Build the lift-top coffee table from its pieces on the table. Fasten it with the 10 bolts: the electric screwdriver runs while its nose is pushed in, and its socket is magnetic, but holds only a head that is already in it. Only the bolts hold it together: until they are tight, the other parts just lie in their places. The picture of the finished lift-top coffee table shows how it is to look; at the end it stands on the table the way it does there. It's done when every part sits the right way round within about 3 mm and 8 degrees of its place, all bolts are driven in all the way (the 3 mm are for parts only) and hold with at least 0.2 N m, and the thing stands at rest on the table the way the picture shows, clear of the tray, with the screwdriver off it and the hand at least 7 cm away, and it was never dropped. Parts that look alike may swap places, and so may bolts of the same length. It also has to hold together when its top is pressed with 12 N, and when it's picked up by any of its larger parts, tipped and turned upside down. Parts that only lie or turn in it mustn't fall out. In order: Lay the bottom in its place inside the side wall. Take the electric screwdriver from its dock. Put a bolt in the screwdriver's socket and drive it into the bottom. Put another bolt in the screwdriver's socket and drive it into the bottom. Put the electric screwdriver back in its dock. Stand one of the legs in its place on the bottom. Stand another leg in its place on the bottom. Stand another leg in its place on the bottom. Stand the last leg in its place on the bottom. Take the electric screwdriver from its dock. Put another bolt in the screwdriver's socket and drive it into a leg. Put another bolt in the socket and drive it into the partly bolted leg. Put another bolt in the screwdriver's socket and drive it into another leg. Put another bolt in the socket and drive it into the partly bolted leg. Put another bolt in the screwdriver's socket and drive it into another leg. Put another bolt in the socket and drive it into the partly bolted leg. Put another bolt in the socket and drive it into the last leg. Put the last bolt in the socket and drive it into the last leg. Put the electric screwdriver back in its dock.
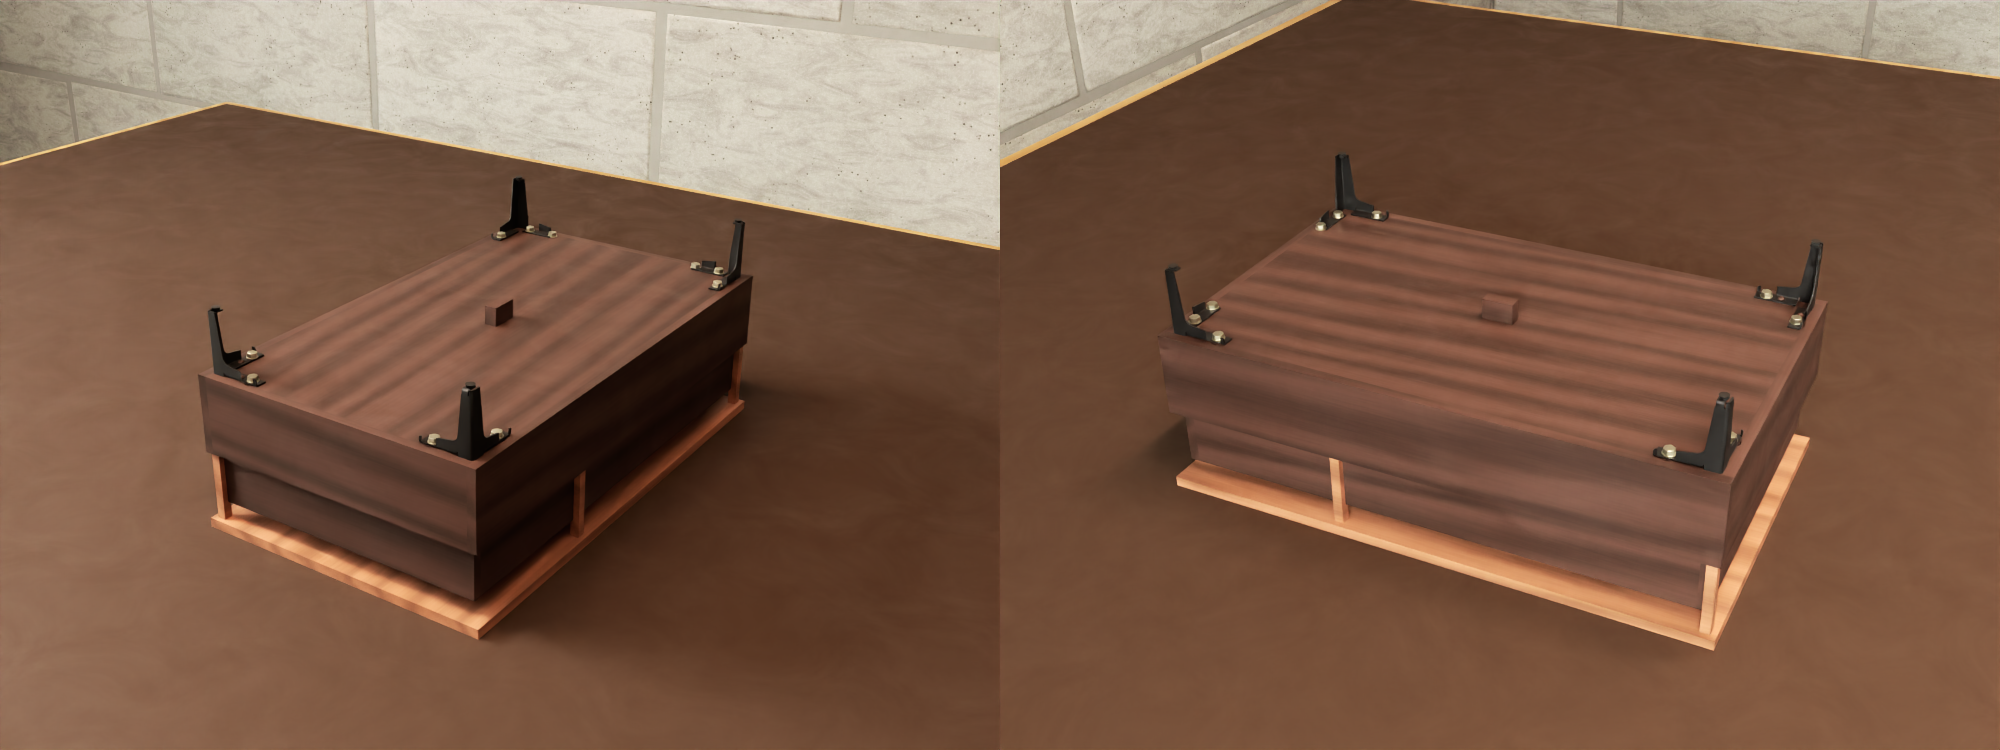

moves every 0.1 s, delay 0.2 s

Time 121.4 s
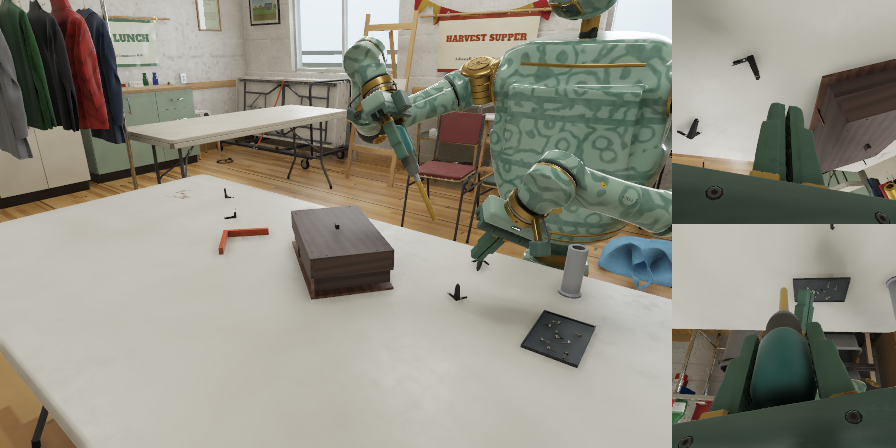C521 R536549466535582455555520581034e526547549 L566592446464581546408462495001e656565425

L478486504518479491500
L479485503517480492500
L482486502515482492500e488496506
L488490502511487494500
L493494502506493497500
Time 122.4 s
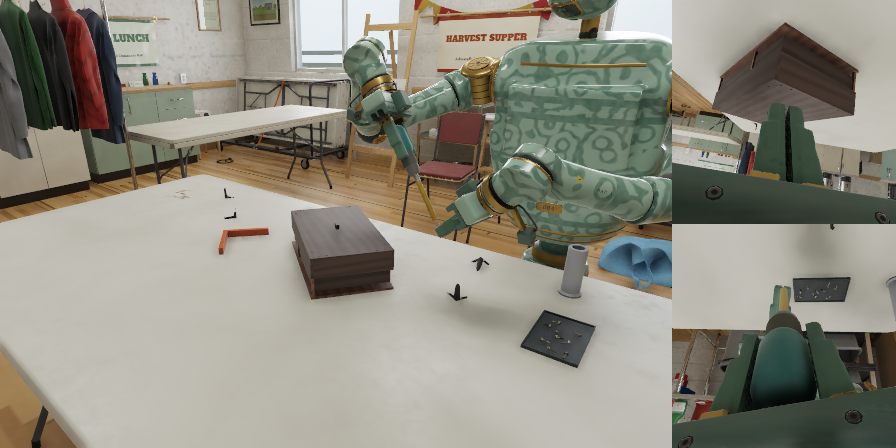C521 R536549466535582455555520581034e526547549 L550582449454568557422500438001e645560429

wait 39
L500498502
L498496504
L497495504
L498496503
L499498503
L499499503
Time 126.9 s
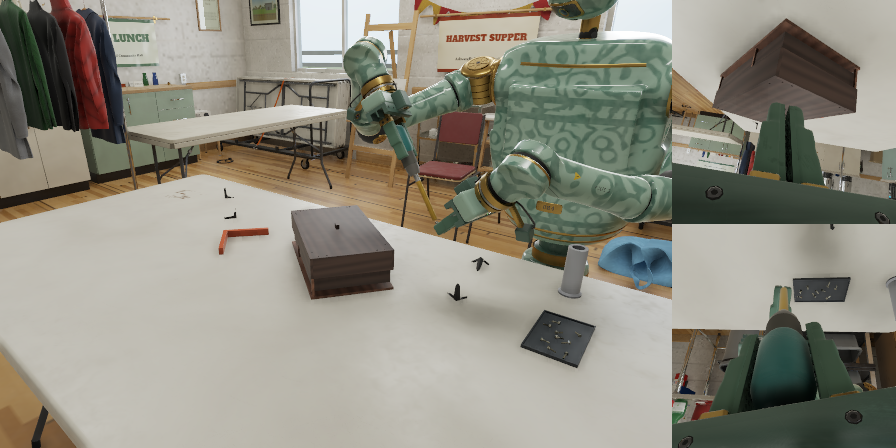C521 R536549467535582455555520581034e526547549 L549581450454568557422500438001e645559429

L499498501
L501497500
L502497501
L502499503
L500499503
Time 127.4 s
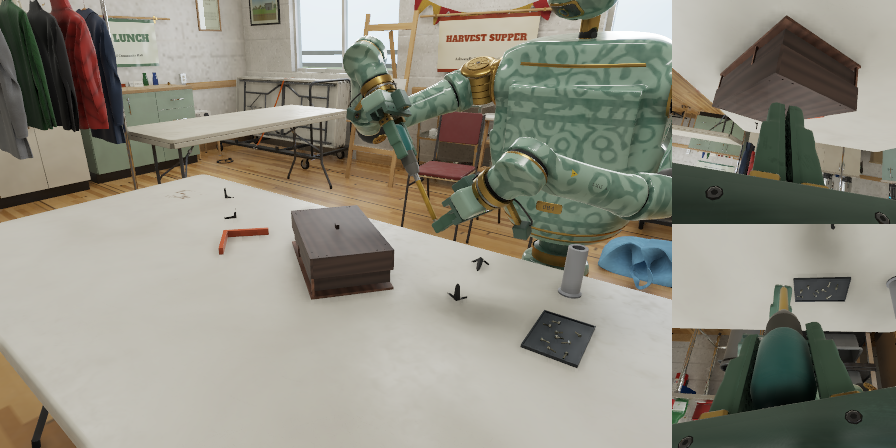C521 R536549467535582455555521581034e526547549 L549580450455568557422500438001e644559429

L497499502
hold
L501498501
R503499499495491504500
R502499500489477512500e506511492 L501498501
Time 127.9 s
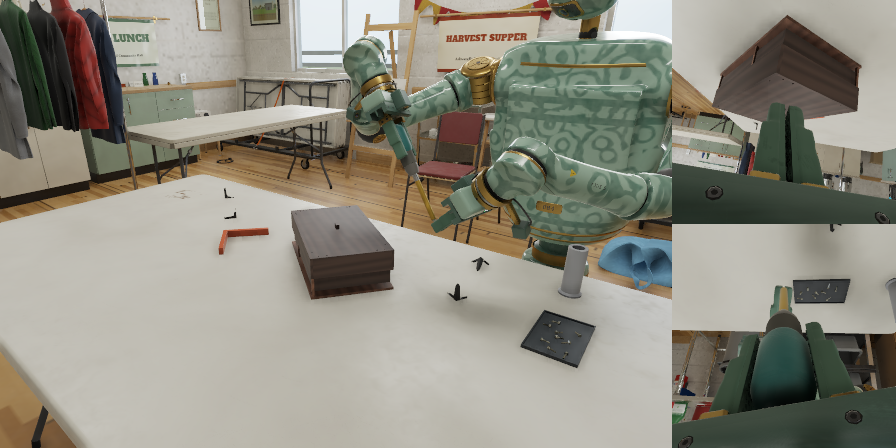C521 R536549467534583456555520581034e526547549 L549580451455569557422500438001e644559429

R502499500485469516500
R502500500484467517500
R502500500484466518500
R502500500484466518500
R502500500484466518500e505507495
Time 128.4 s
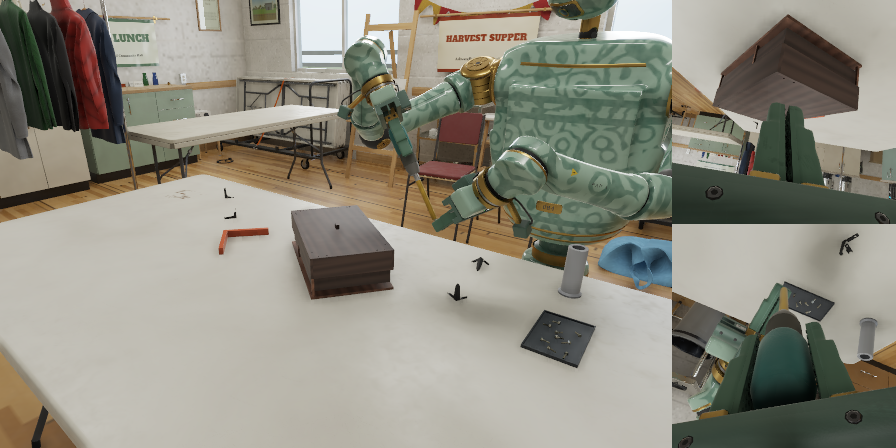C521 R537549467535582455512544589034e528551546 L549580451454568557422500438001e644559429

R502500500484466517500e502503499
R501500500489477511500
R502499500497493503500 L500498502
R502499500501504497500
R502500500503508495500 L500497501
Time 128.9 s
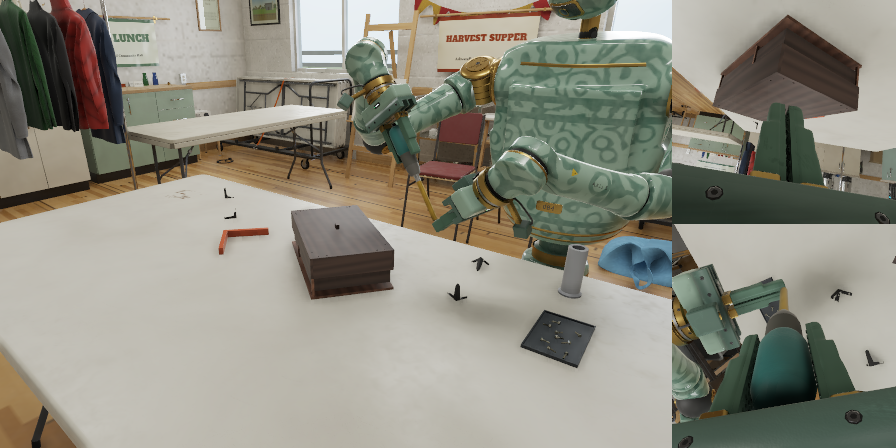C521 R537550467535582454449558564034e530553543 L549580451454568557422500438001e644559429

R502500500502506496500
hold
hold
hold
hold
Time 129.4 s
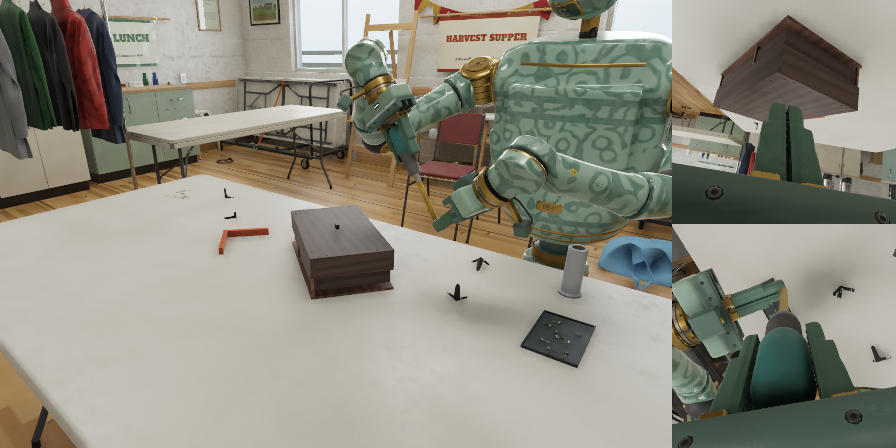C521 R537550467535582454456558569034e530553544 L549580451455569557422500438001e644558429

hold
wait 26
L500500501
L501501500501500501514
L501501500501499500511
L501501500500499500500
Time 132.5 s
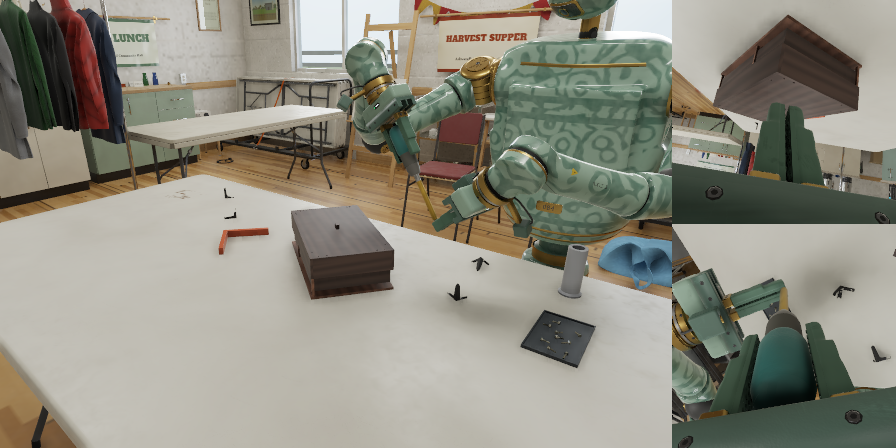C521 R537550467535582454456558569034e530553544 L549580451455569557422500438001e644559429

hold
L501499500
R500497501 L502497498
R499496502 L504495496
R496495503501500501500 L510491491499501500500
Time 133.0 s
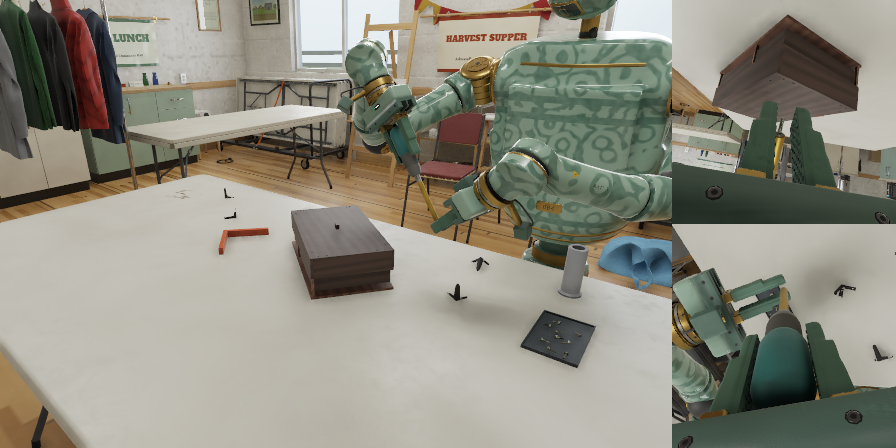C521 R537550467536581454456558569034e530553544 L549580451454568557422500437012e645559429

R492495503502500502500 L515489488497503501496
R485497503504501503500 L520494486493508503500
R478502503507500505500e492480501 L523502488488513505500
R469506501509500508500 L525512491484517506500
R464508500511500510500e493473495 L526519494481519506500
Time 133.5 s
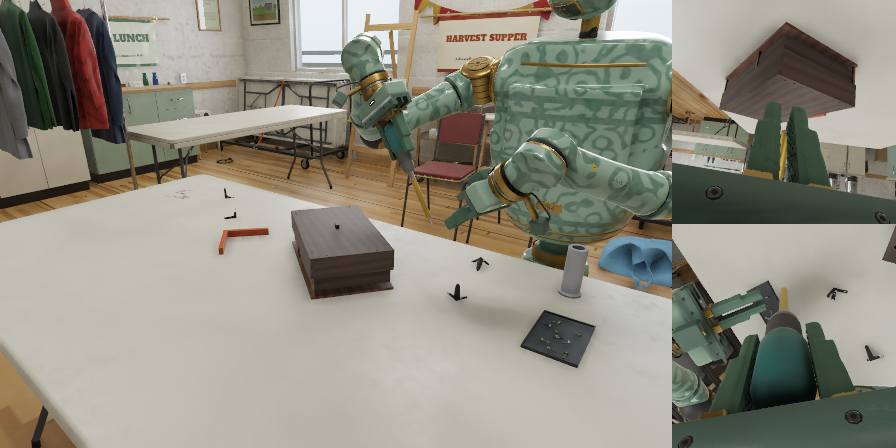C521 R533549468533584457455554571034e528549545 L555577445455570556419494442007e649558425

R462510500512500511500e493471493 L525521495481521505500
R461510501512501512500e496474490 L524520495481522505500
R462511501512501512500 L525520494482523504500
R465510501512500511500e502481483 L526520494483524504500
R468512500511500510500 L526521494483524503500
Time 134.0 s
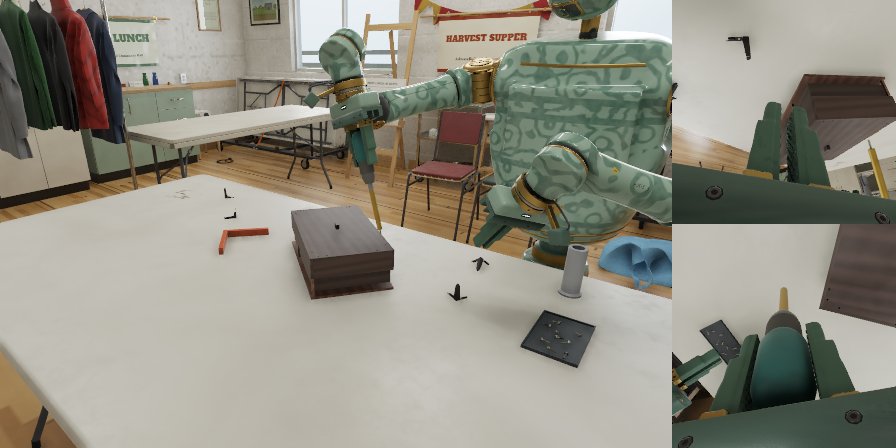C521 R514554469518596477448529580034e524535541 L568586441464582544407470481007e658561422

R471513499509500510500 L526520493484524502500
R480514499507500507500 L526519493485525501500e513506501
R488514500504500505500 L526518494485526500500
R494512502502500503500 L526518493486526500500
R498508502 L525518493487526499500
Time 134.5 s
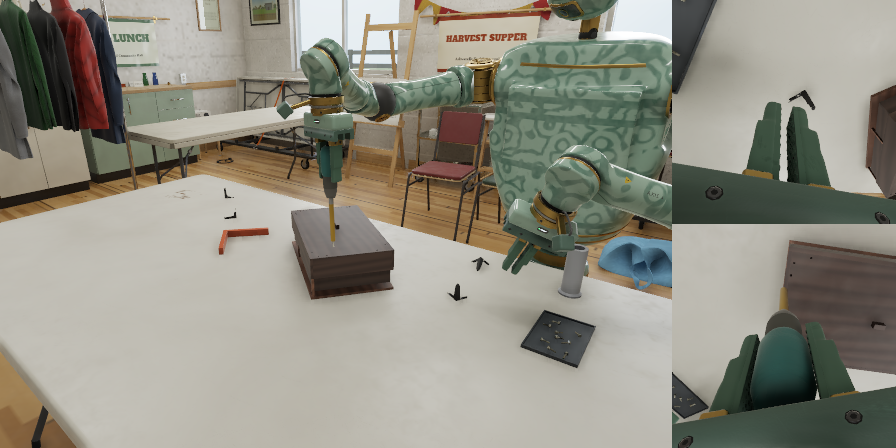C521 R497562469502600497445504584034e527530531 L582597437476592531412466534007e666565421

R501504500 L525518493487526498500
L525519494488527497500
L525519494488527496500e512508503
L525519494489526496500
R500499501 L524519493491525496500
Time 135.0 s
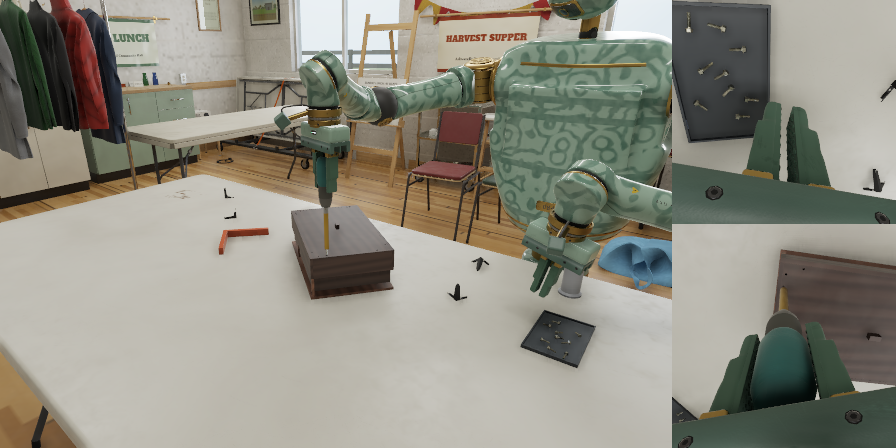C521 R495566470500600499445501584034e528532531 L596608433489598515442482579007e673568420

L521519494493522495500
L514519496495515496500
L507518497497508498500
L502514499
L500509501
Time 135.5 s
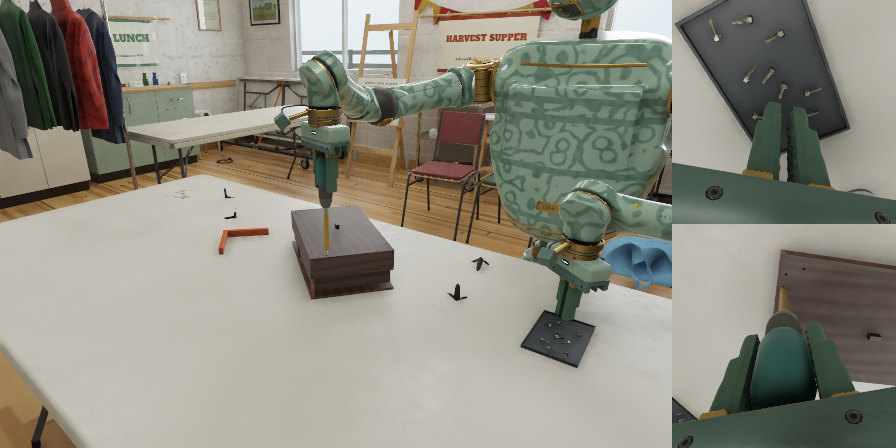C521 R495566470500600499445501584034e528532531 L607618429499600502478498597007e679571422

L500504501499500500500
hold
hold
hold
hold
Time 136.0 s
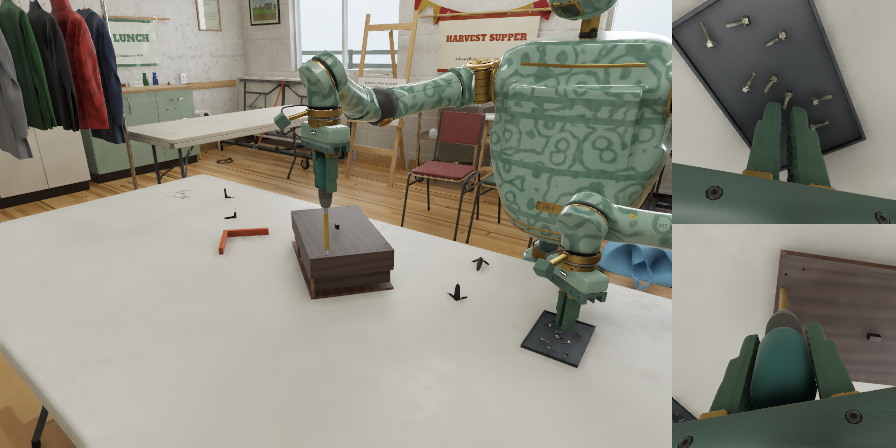C521 R495566470500600499445501584034e528532531 L608623429501600500482500598007e679573424

hold
hold
hold
hold
hold
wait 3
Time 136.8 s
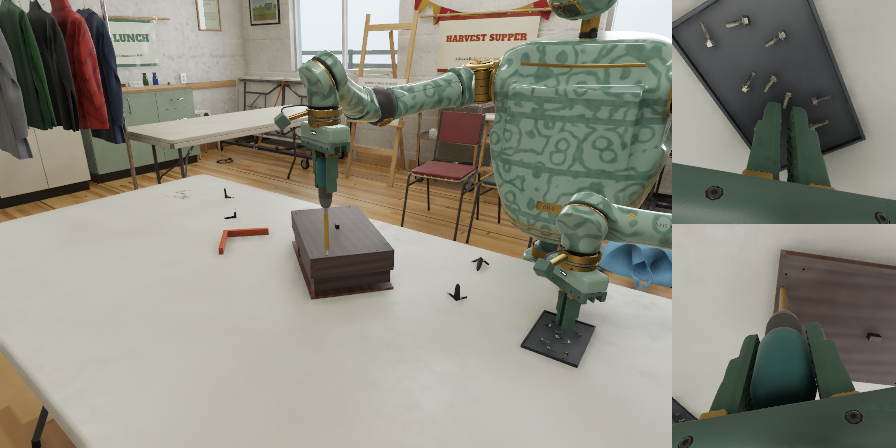C521 R495566470500600499445501584034e528532531 L608623429500600500482500598007e679573424

hold
hold
hold
hold
hold
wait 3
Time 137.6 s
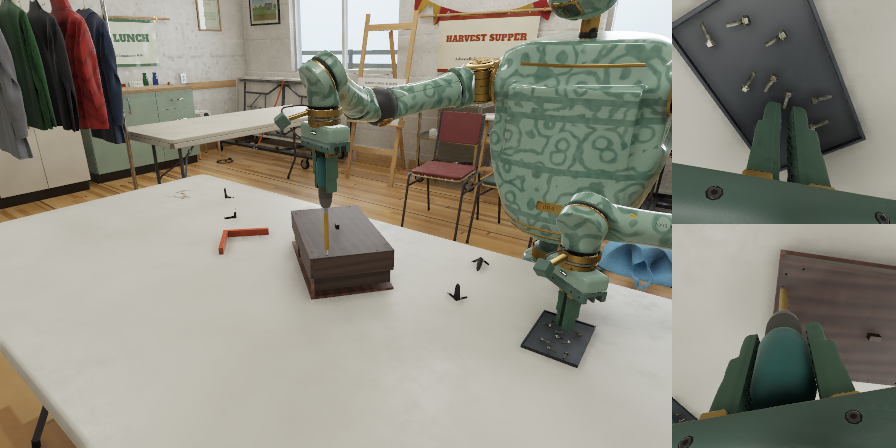C521 R495566470500600499445501584034e528532531 L608623429500600500482500598007e680573424

hold
hold
hold
hold
hold
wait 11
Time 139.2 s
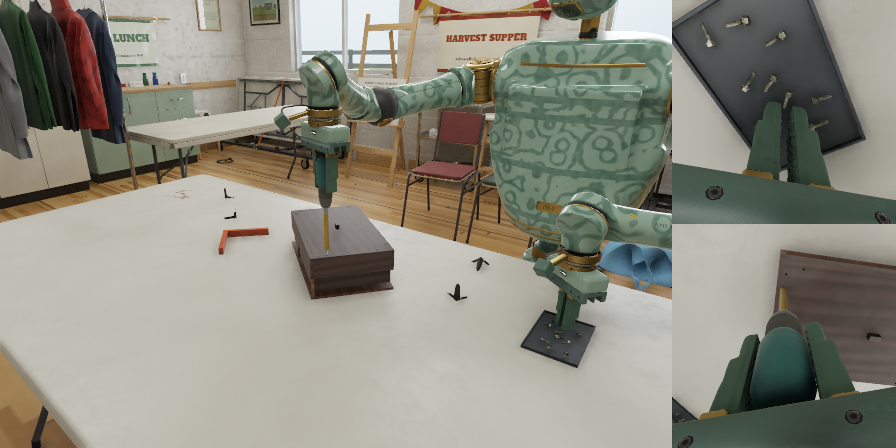C521 R495566470500600499445501584034e528532531 L608623429500600500482500598007e679573424

hold
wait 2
R500500500
hold
R501500500
hold
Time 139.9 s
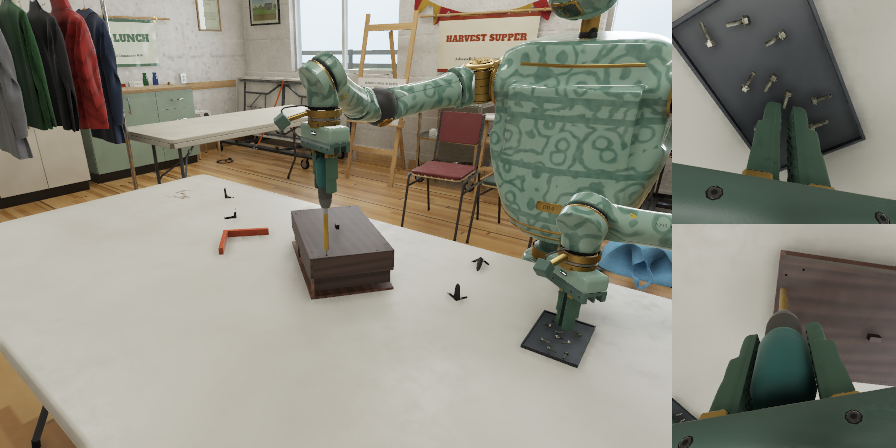C521 R495567470500600499445501584034e528532531 L608623429500600500482500598007e679573424

R500498500
hold
R501498499
R503498500
R503498501
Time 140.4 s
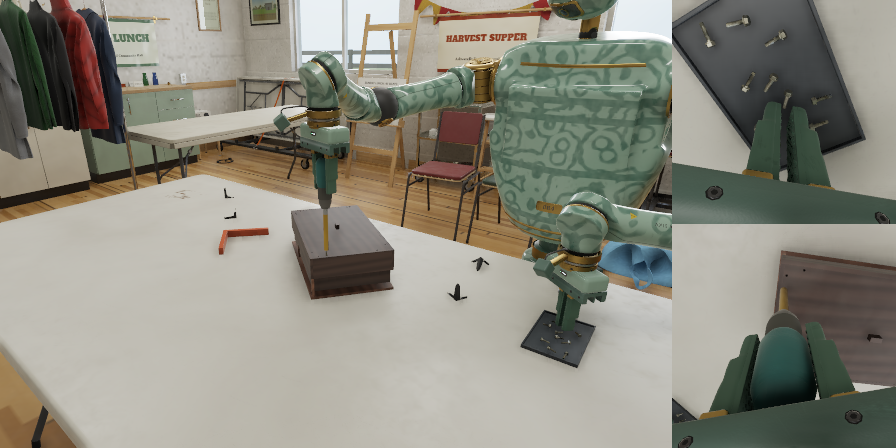C521 R495567469500600499445501584034e528532530 L608623429500600500482500598007e679573424

R502499502
R500500501
R498500500
hold
hold
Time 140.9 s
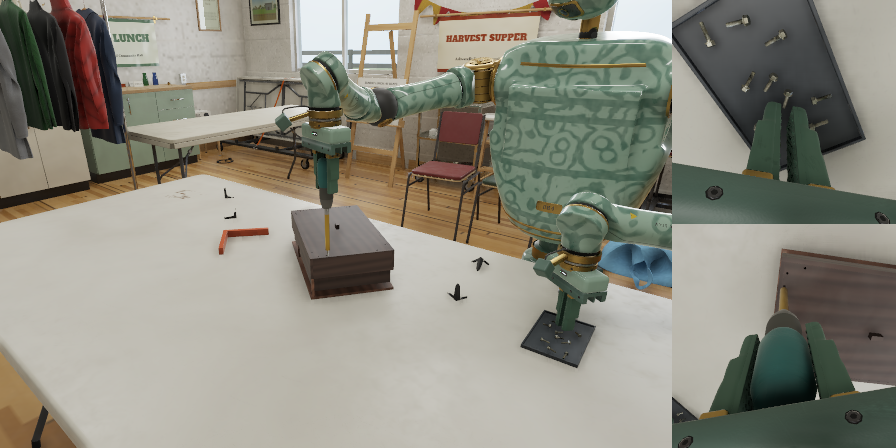C521 R496567470500600499445501584034e528533531 L608623429500600500482500598007e679573424

R500500500
hold
hold
hold
hold
hold
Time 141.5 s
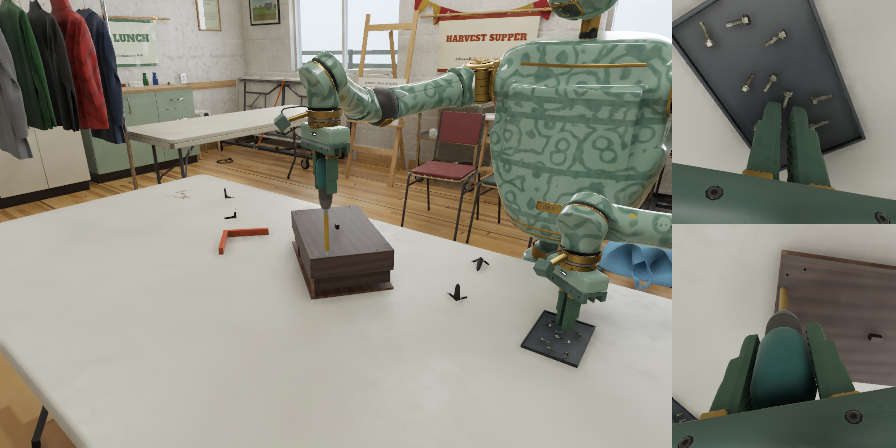C521 R495567469500600499445501584034e528532530 L608623429500600500482500598007e680573424

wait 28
R500499501
R500498501
R500499501
R500499501
hold
R500499500
R501499500
hold
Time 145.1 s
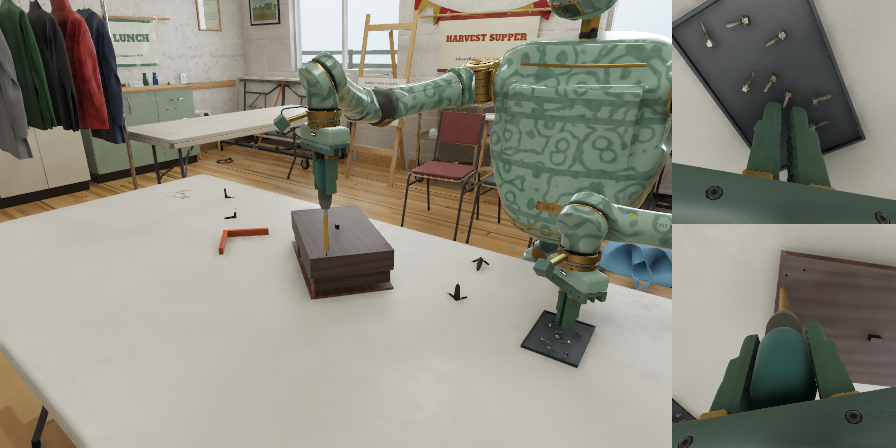C521 R495567470500600499445501584034e528533530 L608623429500600500482500598007e680573424

R501498501
R500498502
R499498502
R498499501
R499499499
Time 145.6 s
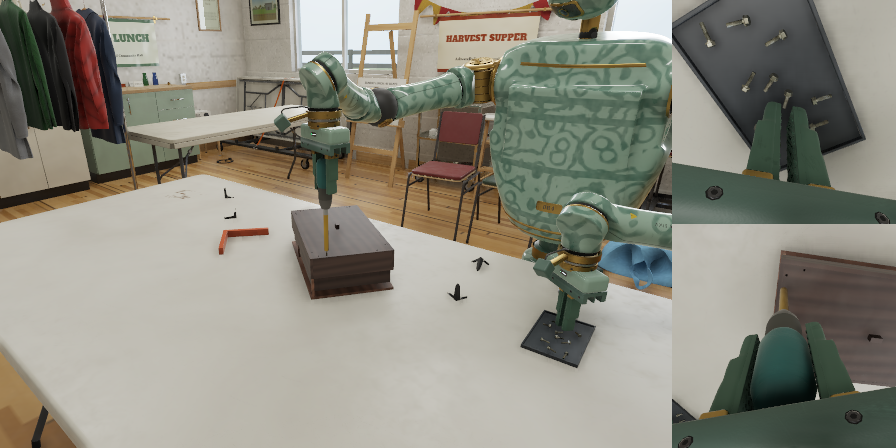C521 R495567470500600499445501584034e528533531 L608623429500600500482500598007e680573424

R501498498
R503498500
R503499502
R501500502
R499500500
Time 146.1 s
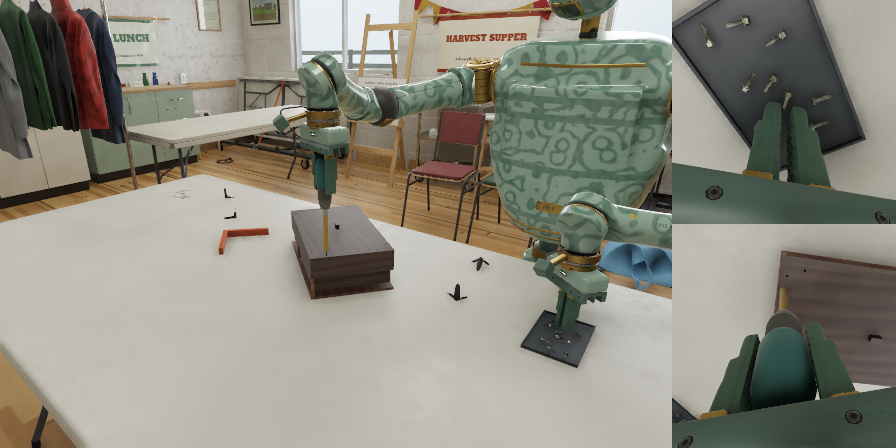C521 R495567469500600499445501584034e528532530 L608623429500600500482500598007e680573424

hold
hold
hold
hold
hold
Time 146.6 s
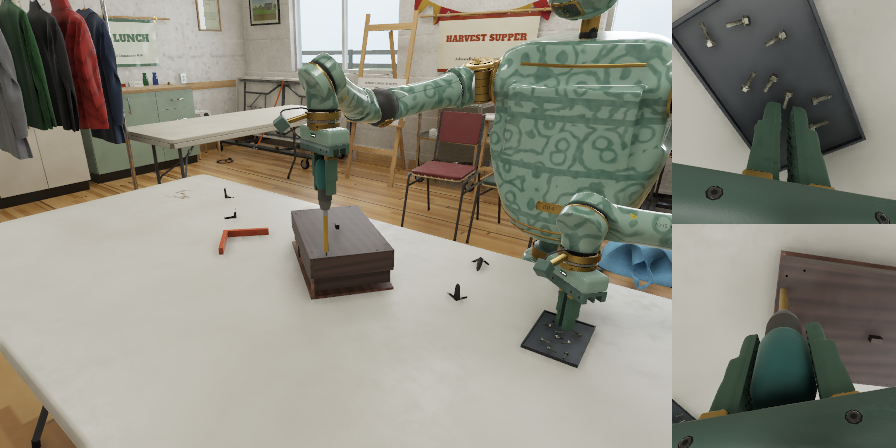C521 R495567469500600499445501584034e528533530 L608623429500600500482500598007e680573424

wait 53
R501499501 L501500500500500500503
R500501501 L500503500
R500503501 L500506501
R500504500 L500507501
R500504500 L500506501
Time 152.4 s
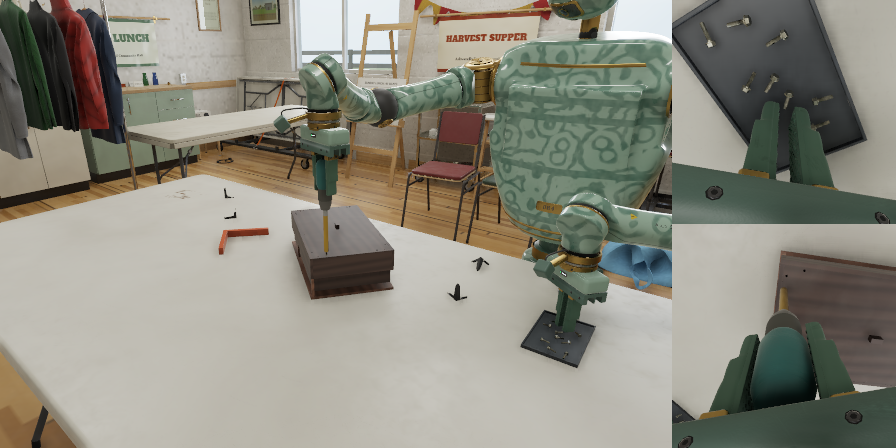C521 R495568470500600499445501584034e528533530 L608624429501600500482500598010e679574424

R501504500 L500504501
R501506501 L499502501
R500506501
hold
hold
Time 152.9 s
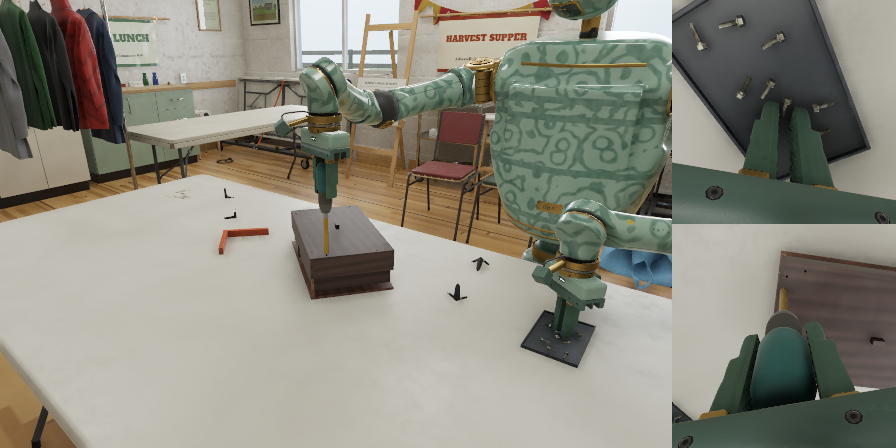C521 R495569470500600499445501584034e528534530 L608627429501600500482500598010e679575425

R500504500 L500501500500500501490
hold
hold
hold
hold
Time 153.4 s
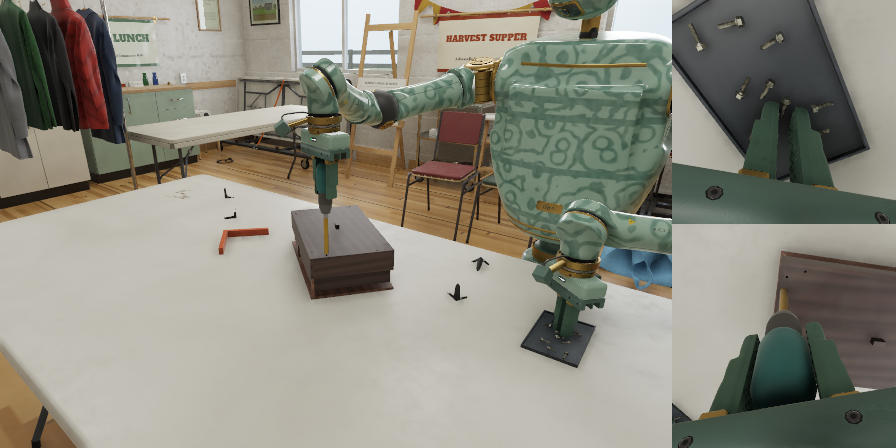C521 R495569470500600499445501584034e528534530 L608627429500600500482500598010e680575425

hold
hold
hold
hold
R500504500
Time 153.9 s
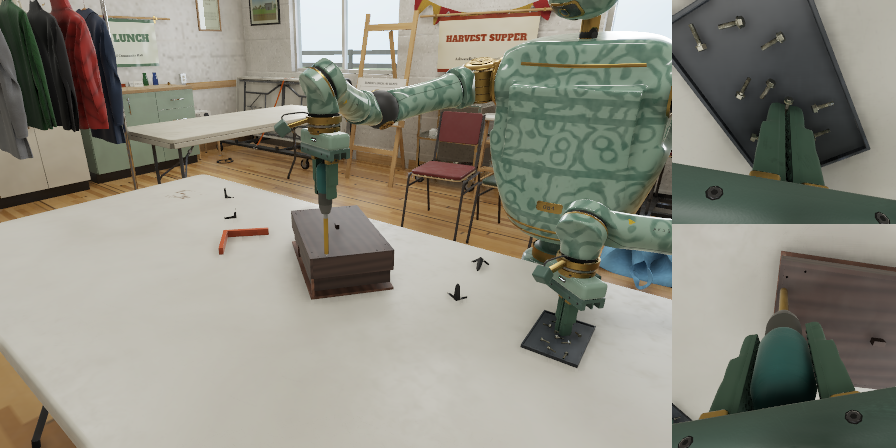C521 R495570470500600499445501584034e528534530 L608627429500600500482500598001e680575425

hold
hold
hold
R500504500
R500505500
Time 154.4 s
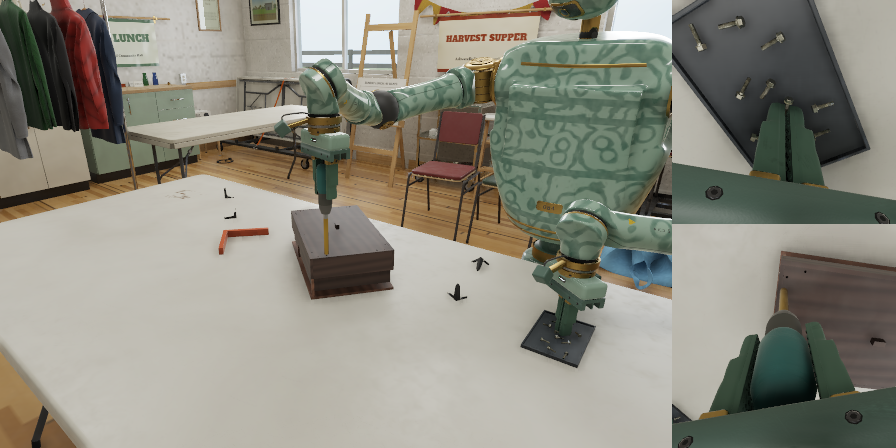C521 R495570469500600499445501584034e528534530 L608627429500600500482500598001e680575425

hold
hold
hold
hold
R500503501
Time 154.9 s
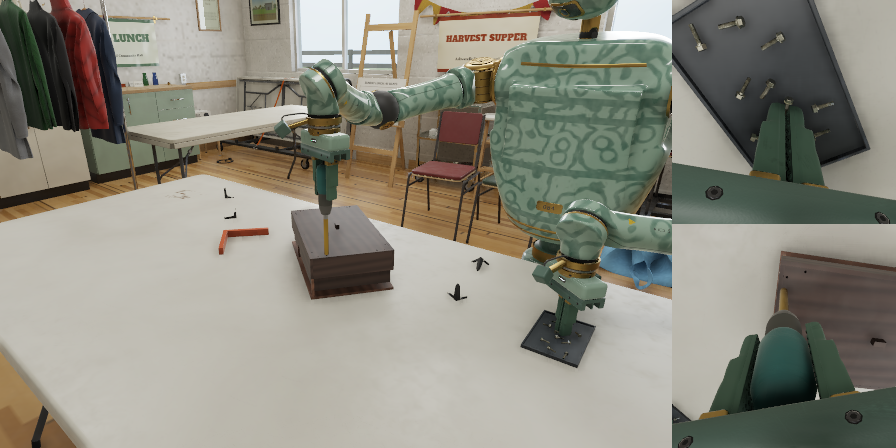C521 R495570469500600499445501584034e528534530 L608627429500600500482500598001e680575425

hold
hold
R500504501
hold
R500504500
